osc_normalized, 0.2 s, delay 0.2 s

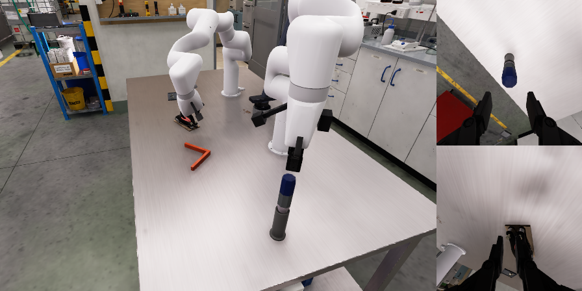R 400 83 97, -26 -32 -91, 94 11 -31, 19. L 303 728 296, 0 0 -100, -58 -82 0, 54. Camera 621 1123 645, -26 -79 -56, -95 31 0

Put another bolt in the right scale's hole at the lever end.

[0.123, -0.041, 0.092, 0.348, 0.049, -0.195, 0.57, 0.000, 0.000, 0.000, 0.000, 0.000, 0.000, -0.21]
